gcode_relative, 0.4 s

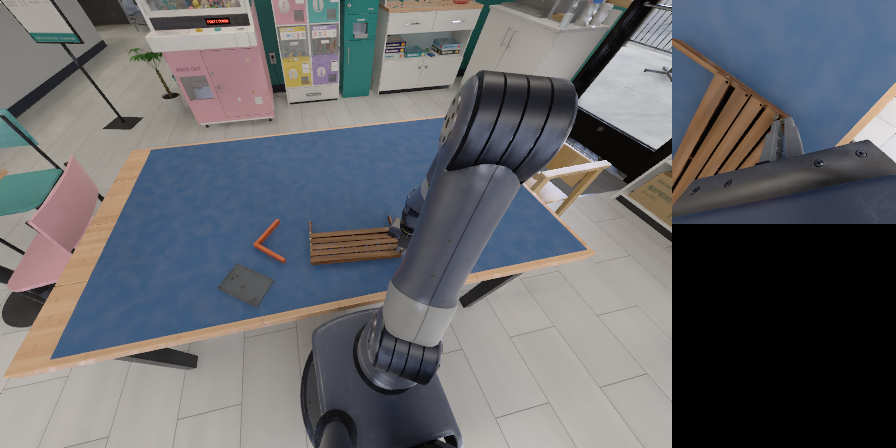R 339 -152 40, 0 0 -100, -67 -74 0, 6. Base. Camera 13 138 687, 59 -12 -80, -20 -98 0

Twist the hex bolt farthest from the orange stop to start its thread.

G91 G1 X1.7 Y1.3 Z1.0 A-0.3 B0.1 C-12.7 S3.6
